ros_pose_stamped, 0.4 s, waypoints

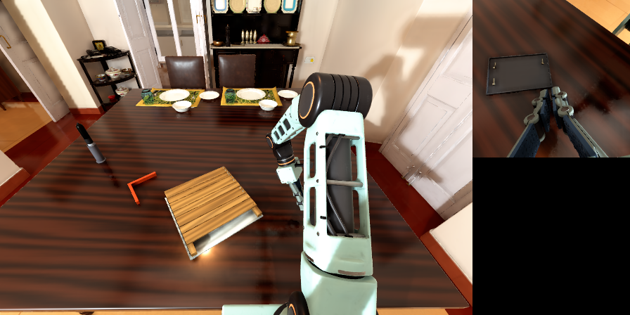R 427 -130 77, -45 -39 -80, -83 51 22, 6. Base. Camera 4 135 688, 75 -1 -66, -1 -100 0
pose: {position: {x: 0.4270, y: -0.1305, z: 0.0766}, orientation: {x: 0.493, y: -0.810, z: 0.052, w: 0.312}}
gripper: {position: 0.0059}
base: {forward: 0.0000, left: 0.0000, turn_left: 0.000}

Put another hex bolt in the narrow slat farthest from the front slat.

pose: {position: {x: 0.4616, y: -0.0344, z: 0.0834}, orientation: {x: 0.617, y: -0.775, z: -0.068, w: 0.118}}
gripper: {position: 0.0000}
base: {forward: 0.0000, left: 0.0001, turn_left: 0.000}
